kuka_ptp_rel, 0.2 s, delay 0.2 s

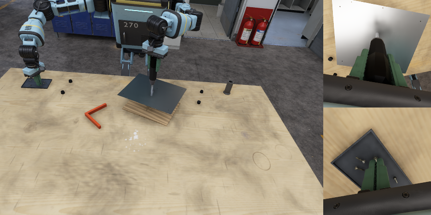R joints 98 73 -99 77 -89 64 -65, 459 -570 17, 0 0 -100, 93 -36 0, 2. L joints 123 13 -87 57 94 -98 16, 623 105 283, 0 0 -100, -48 -88 0, 33. Torso joints 425. Base. Camera 1556 76 837, -75 7 -65, 2 100 10

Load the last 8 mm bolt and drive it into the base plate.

R: GRIP(0.0)
L: PTP_REL {A1 0.24, A2 -0.12, A3 0.18, A4 -0.36, A5 0.04, A6 -0.34, A7 -0.20}
L: GRIP(0.0)
